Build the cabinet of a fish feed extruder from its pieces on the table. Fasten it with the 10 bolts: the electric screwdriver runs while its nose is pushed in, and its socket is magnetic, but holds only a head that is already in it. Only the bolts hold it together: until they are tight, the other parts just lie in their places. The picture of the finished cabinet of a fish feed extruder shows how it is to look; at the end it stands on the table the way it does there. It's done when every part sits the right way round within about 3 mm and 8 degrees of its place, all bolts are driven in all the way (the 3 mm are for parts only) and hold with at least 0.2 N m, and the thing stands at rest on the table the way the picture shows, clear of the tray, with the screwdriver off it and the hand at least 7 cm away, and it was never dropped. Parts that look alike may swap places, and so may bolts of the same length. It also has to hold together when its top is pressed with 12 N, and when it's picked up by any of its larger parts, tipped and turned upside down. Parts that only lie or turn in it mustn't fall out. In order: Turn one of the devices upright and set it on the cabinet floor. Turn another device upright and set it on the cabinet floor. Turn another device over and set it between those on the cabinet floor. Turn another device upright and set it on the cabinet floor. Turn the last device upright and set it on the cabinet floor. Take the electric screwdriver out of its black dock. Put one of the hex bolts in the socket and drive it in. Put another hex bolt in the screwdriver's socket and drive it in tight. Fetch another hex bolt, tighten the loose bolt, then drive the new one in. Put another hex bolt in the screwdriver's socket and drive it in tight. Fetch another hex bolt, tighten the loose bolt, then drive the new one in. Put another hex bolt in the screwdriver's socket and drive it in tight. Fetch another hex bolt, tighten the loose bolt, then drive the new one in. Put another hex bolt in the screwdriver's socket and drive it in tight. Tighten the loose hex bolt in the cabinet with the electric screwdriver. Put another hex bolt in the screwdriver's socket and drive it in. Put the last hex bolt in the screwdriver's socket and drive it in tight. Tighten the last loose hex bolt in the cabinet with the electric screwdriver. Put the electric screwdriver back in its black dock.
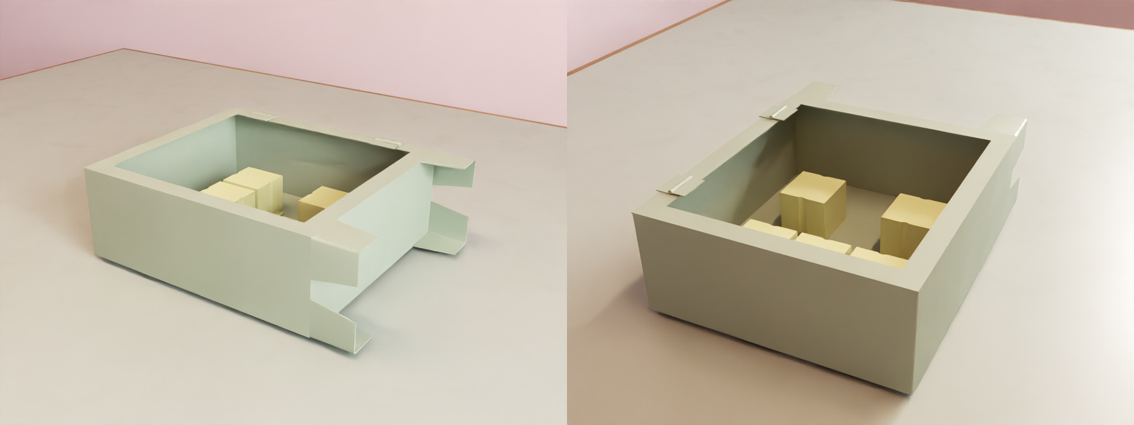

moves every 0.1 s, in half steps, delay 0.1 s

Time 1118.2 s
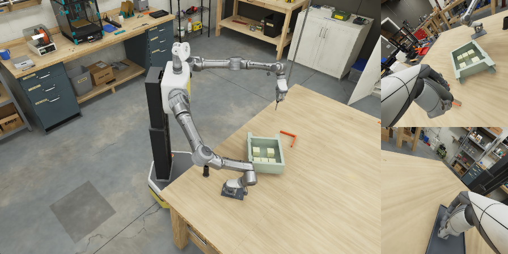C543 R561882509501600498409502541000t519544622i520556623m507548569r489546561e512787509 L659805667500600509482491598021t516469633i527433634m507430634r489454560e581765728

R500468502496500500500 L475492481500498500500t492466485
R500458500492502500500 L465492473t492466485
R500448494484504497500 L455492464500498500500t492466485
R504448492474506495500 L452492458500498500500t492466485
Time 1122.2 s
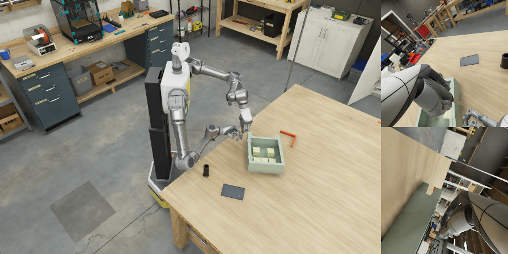C543 R588848605579527445559494581000t519545622i520556623m507548569r489546561e486839540 L584814594498600509467491594021t516469633i526432634m507430634r489454560e579783700

Lt492466485
L498496502500498500500t492466485
Lt492466486
Lt492466486
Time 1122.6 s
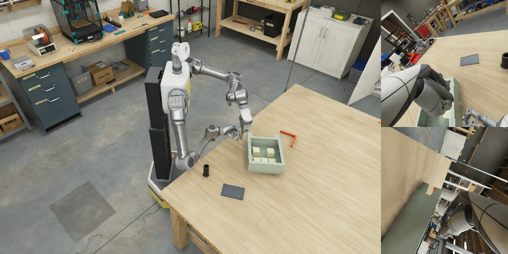C543 R588848605579527445559494581000t519545622i520556623m507548569r489546561e486839540 L584815594498600509466491593021t516469633i526432634m507430634r489454560e579783701

Lt492466485
Lt492466485
Lt492466485
Lt492466486
Lt492466486
Lt492466485
Lt492466485
Lt492466485
Lt492466486
Lt492466486
Lt492466485
Lt492466485
Lt492466485
Lt492466486
Lt492466486
Lt492466485
Lt492466485
Lt492466485
Lt492466486
Lt492466486
Lt492466485
Lt492466485
Lt492466485
Lt492466485
Lt492466485
Lt492466486
Lt492466486
Lt492466485
Lt492466485
Lt492466485
Rt501504498 Lt492466486
Lt492466486
Lt492466485
Lt492466485
Lt492466485
Lt492466485
Lt492466485
Lt492466486
Lt492466486
Lt492466485
Lt492466485
Lt492466485
Lt492466485
Lt492466485
Lt492466485
Lt492466485
Lt492466485
Lt492466485
Lt492466485
Lt492466485
Lt492466485
Lt492466485
Lt492466485
Lt492466485
Lt492466485
Lt492466485
Lt492466485
Lt492466485
Lt492466485
Lt492466485
Lt492466485
Lt492466485
Rt502504498 Lt492466485
Lt492466485
Lt492466485
Lt492466485
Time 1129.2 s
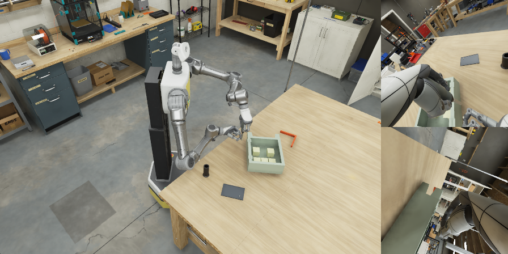C543 R588848605579527445559494581000t519545622i520556623m507548569r489546561e486839540 L584815594498600509466491593021t516469633i526432634m507430634r489454560e579783700

Lt492466485
Lt492466485
Lt492466485
Lt492466485
R498498500 L498496502500504500500t492466485
R496498492 L496496502500516500500t492466485
R495496482 L496494502500530500500t492466485
R495494472 L498494504498546500500t492466485
R495492466 L498496504498554500500t492466485
